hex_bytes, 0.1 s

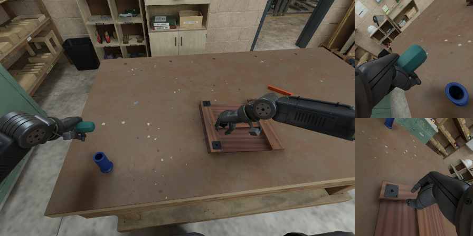R 181 519 379, 0 100 0, -89 0 46, 10, tips 12 23 105, 13 56 106, 6 36 62, -9 33 55, -18 33 50. L -327 471 322, 8 100 1, 0 1 -100, 0, tips 13 -39 97, 18 -20 93, 5 -35 64, -8 -32 62, -19 -31 61. Base. Camera 596, 0 76 65, 100 0 0

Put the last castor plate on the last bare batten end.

8048067FE800800800DED8008008008008008008008008008008008008008008007F8801802800800800FFF80D80C8138008008008008008008008008008008008008007D8800
